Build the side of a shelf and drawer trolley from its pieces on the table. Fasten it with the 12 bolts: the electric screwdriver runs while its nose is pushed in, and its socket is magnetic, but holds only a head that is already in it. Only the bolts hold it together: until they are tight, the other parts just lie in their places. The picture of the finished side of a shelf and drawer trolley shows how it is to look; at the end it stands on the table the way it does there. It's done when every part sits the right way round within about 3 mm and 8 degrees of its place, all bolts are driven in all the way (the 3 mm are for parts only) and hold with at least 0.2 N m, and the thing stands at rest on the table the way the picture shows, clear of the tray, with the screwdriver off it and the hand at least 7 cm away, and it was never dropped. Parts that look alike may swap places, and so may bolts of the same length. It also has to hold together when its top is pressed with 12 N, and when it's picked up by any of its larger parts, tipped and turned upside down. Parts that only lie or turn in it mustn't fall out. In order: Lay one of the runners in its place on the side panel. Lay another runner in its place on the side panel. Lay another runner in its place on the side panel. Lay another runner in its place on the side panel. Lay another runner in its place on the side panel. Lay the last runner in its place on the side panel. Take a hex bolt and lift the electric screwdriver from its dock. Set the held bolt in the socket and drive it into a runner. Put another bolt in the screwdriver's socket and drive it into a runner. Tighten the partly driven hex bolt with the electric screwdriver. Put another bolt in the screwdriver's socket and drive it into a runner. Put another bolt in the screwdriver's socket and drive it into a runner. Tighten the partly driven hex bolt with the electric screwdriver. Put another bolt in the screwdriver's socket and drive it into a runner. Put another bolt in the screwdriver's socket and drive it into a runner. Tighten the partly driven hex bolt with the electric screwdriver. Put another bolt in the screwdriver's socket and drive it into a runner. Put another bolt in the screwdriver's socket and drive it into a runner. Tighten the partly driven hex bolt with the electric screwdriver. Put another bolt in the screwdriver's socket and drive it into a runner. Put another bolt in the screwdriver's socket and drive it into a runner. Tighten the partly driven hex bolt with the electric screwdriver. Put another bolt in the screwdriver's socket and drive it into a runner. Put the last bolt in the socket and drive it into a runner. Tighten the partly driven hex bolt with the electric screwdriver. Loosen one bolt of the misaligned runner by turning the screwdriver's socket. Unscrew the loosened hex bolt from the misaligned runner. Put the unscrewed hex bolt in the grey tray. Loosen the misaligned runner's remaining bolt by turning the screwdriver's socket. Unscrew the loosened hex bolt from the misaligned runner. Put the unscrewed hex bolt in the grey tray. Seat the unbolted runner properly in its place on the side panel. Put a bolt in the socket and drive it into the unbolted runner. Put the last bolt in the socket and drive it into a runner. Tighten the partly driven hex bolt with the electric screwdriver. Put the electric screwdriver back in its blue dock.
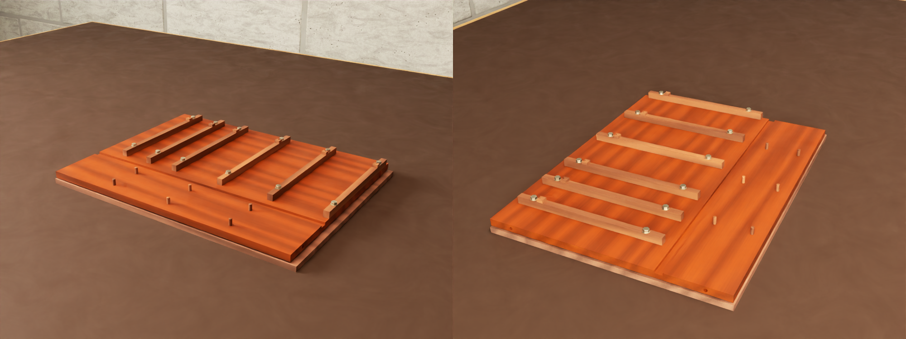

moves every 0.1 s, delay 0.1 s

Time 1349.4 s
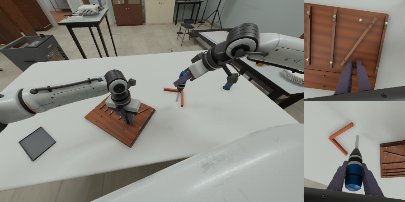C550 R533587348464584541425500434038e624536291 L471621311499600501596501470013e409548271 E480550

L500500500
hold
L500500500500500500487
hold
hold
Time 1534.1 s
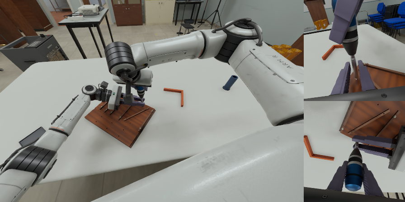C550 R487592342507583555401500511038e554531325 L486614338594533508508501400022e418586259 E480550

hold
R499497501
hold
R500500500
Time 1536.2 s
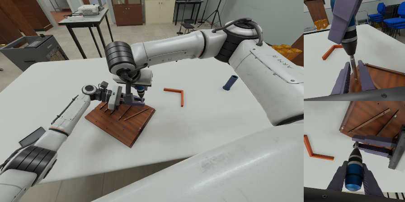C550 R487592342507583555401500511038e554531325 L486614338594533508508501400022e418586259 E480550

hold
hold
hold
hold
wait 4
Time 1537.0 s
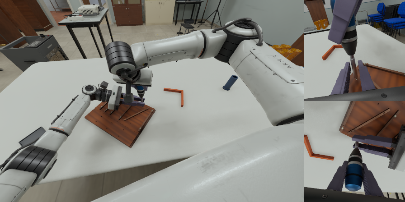C550 R487592342507583555401500511038e554531325 L486614338594533508508501400022e418586259 E480550

hold
hold
hold
hold
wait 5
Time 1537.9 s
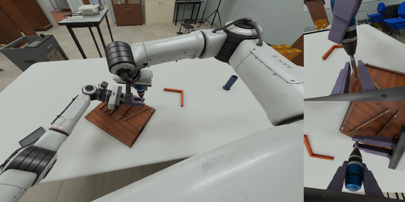C550 R487592342507583555401500511038e554531325 L486614338594533508508501400022e418586259 E480550

hold
hold
hold
hold
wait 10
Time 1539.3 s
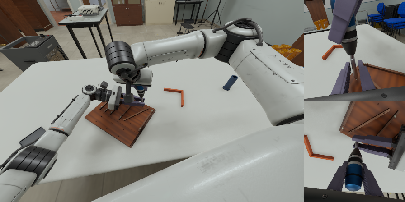C550 R487592342507583555401500511038e554531325 L486614338594533508508501400022e418586259 E480550

hold
hold
hold
hold
hold
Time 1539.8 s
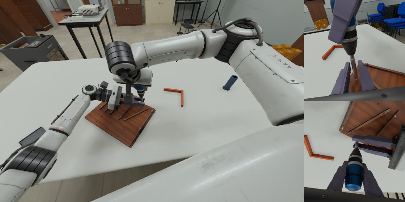C550 R487592342507583555401500511038e554531325 L486614338594533508508501400022e418586259 E480550

R500501500
hold
R499502500500496500500
R498501500500490500500
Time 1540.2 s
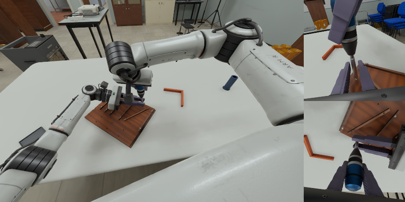C550 R487592342506583555401501510038e554531325 L486614338594533508508501400022e418586259 E480550

R498501499500487500500
R498501499500486500500
R498500500500486500500
R498501500500487500500
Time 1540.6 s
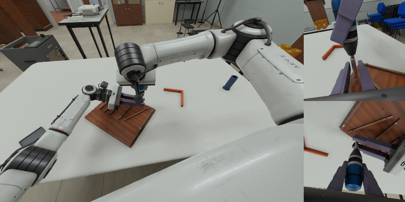C550 R486592342495583556400500491038e559530325 L486614338594533508508501400022e418586259 E480550

R498501500500487499500
R498501500500486499500
R499501500500486500500
R499501500500487500500
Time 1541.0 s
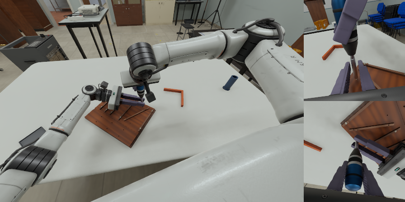C550 R485592342483583553405500470038e566531325 L486614338594533508508501400022e418586259 E480550

R499501500500487499500
R498501500500487499500
R499501499500487499500
R499500499500487499500
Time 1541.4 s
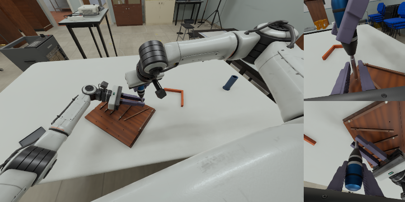C550 R484592342473583548413500451038e574531324 L486614338594533508508501400022e418586259 E480550

R499500499500487499500
R499500499500487499500
R499500498500487499500
R498500498500487499500
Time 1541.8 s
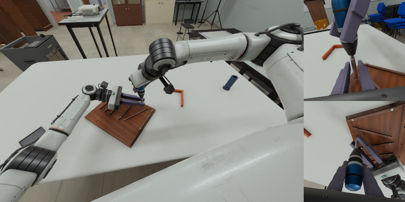C550 R484592342463583542425500434038e580532322 L486614338594533508508501400022e418586259 E480550

R498500499500487499500
R499499499500487500500
R499499498500486500500
R499499498500486500500
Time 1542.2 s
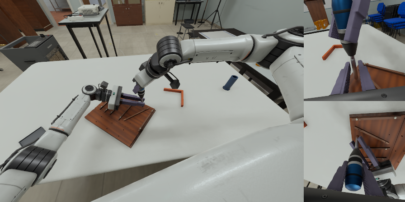C550 R483593342455583533440500420038e585534321 L486614338594533508508501400022e418586259 E480550

R499499498500491499500
hold
hold
R501499500500500500500
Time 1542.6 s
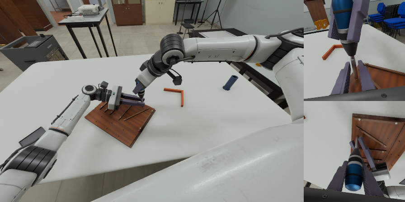C550 R482593341452583529449500414038e588534320 L486614338594533508508501400022e418586259 E480550

hold
hold
hold
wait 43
R500499500501503499500 L500500500500500500478
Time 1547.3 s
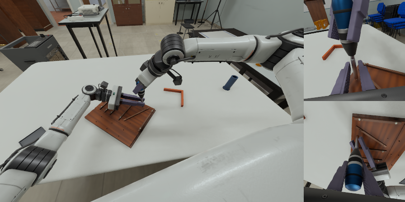C550 R483593341452583528449500414038e588534320 L486614338594533508508501400022e418586259 E480550

R501499501501510499500
R502499502500515500500
R503499502500517500500
R503499502500517499500e485494504
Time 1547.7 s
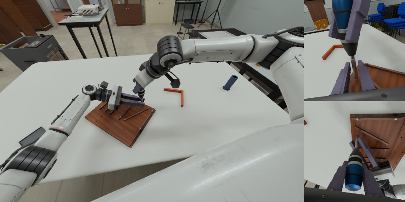C550 R483593342457583535438500421038e585534321 L486614338594533508508501400022e418586259 E480550

R502500502500517499500 Le499502501
R503500502500518499500
R503500501501517499500
R503500501501517499500
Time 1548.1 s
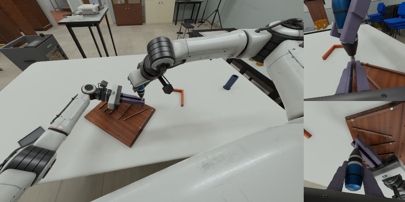C550 R484592342467583545419500441038e578530322 L486613338594533508508501400010e418585259 E480550

R503500501500517499500 L501500500500500501500
R503500501500517499500
R503500500500517499500
R504500500500517499500
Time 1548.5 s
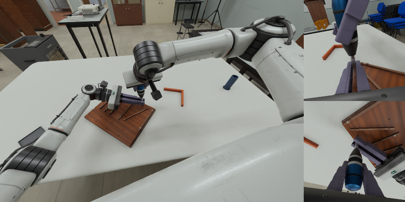C550 R485592342481583552407501464038e569529324 L486613338594533508508501400010e418585259 E480550

R503500500500517499500
R503500500500517499500
R503500499500517499500
R503500499500515499500
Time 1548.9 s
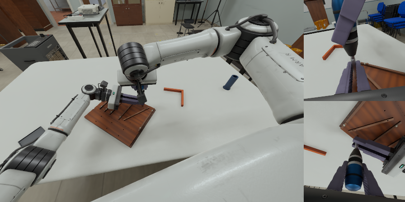C550 R486592342495583556400501490038e560529325 L486613338594533508508501400010e418585259 E480550

hold
hold
hold
hold
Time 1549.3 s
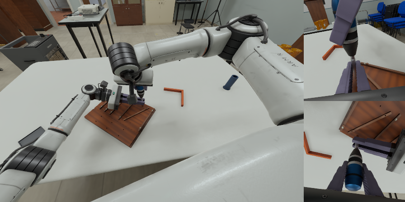C550 R486592342503583556400501504038e555529325 L486613338594533508508501400010e418585258 E480550

hold
hold
R500500499499498499500 L501500500500498500500
R500500499499496499500 L501500500500496500500
R500500499499495500500 L501500500500495500500
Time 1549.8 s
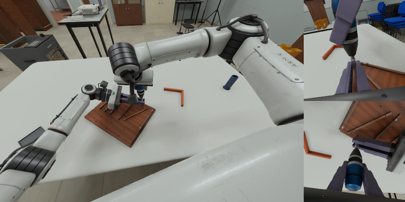C550 R486592342502583556400501502038e556529325 L486613338594534509509501400010e417586258 E480550

R500500500499496500500 L501500500500495499500
R500500500499496499500 L501500500500496499500
R500500500499496499500 L501500501500496499500
R500500499499495499500 L501500501500496500500
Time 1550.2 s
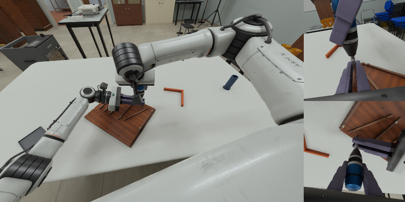C550 R486592342498583556400501496038e558529325 L486613338593533516517501401010e415589254 E480550

R500500499500495499500 L501500501500496500500
R500500499499495499500 L501500501500496500500
R500500500499496499500 L501500501500495500500
R500500499499496499500 L500500500500495500500
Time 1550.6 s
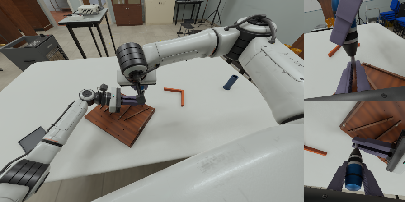C550 R486592342494583556401501488038e561529325 L486613338592534522523501403010e413591250 E480550

R500500499500495499500 L500499500500496499500
R500500500499495499500 L500499500500496499500
R500500500499496499500 L500499500500496500500
R500499500500496499500 L500500500500496500500
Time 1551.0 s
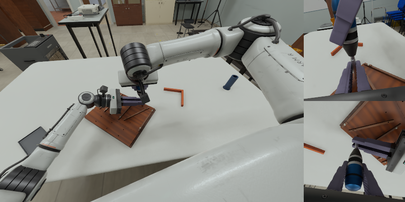C550 R485592342490583555402501481038e563529325 L486613338590533529530501405011e412593247 E480550

R500499499500495499500 L500500500500496500500
R500500500500495499500 L500500500500495500500
R500500500499496499500 L500500500500495499500
R500500500499496499500 L500500500500496499500
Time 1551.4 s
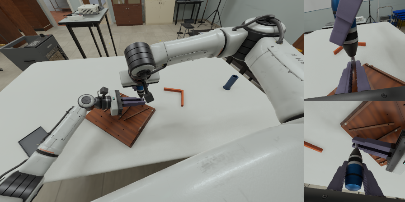C550 R485592342486583554403501474038e565529324 L486613338587534535537501407011e410595243 E480550

R500500499500496500500 L500500500500496500500
R500500499500495500500 L500500500500496500500
R500500499500495499500 L499500500500496500500
R500500500499496499500 L499500500500495500500
